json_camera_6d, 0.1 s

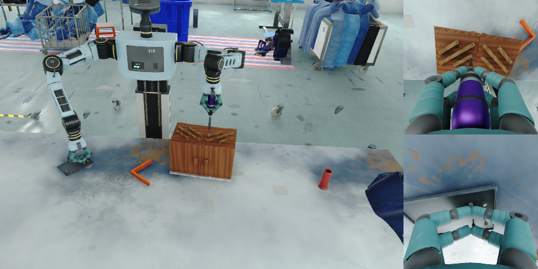R -615 144 1656, 11 92 38, 79 -31 53, 0, tips 19 -6 108, 19 6 108, -19 7 110, -19 -7 109. L 42 -121 1481, -5 83 56, -100 -5 -2, 9, tips 18 12 129, 19 -12 130, -19 -6 129, -19 6 130. Base. Camera 1832, 5 -83 -56
{"right": {"position": [-0.615, 0.144, 1.656], "rotation": [-0.602, -0.238, 0.762, 0.791, -0.311, 0.527], "gripper": 0.000, "thumb": [0.019, -0.006, 0.108], "index": [0.019, 0.006, 0.108], "middle": [-0.019, 0.007, 0.110], "ring": [-0.019, -0.007, 0.109]}, "left": {"position": [0.042, -0.121, 1.481], "rotation": [-0.013, 0.562, -0.827, -0.999, -0.047, -0.016], "gripper": 0.009, "thumb": [0.018, 0.012, 0.129], "index": [0.019, -0.012, 0.130], "middle": [-0.019, -0.006, 0.129], "ring": [-0.019, 0.006, 0.130]}, "base": [0.000, 0.000, 0.000]}

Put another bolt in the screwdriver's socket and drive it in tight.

{"right": {"position": [-0.615, 0.145, 1.657], "rotation": [-0.601, -0.236, 0.763, 0.791, -0.312, 0.527], "gripper": 0.000, "thumb": [0.019, -0.004, 0.107], "index": [0.019, 0.003, 0.106], "middle": [-0.019, 0.002, 0.107], "ring": [-0.019, -0.003, 0.106]}, "left": {"position": [0.042, -0.123, 1.481], "rotation": [-0.014, 0.562, -0.827, -0.999, -0.046, -0.015], "gripper": 0.000, "thumb": [0.016, -0.013, 0.114], "index": [0.024, 0.028, 0.095], "middle": [-0.012, 0.017, 0.114], "ring": [-0.012, -0.020, 0.112]}, "base": [0.000, 0.000, 0.000]}
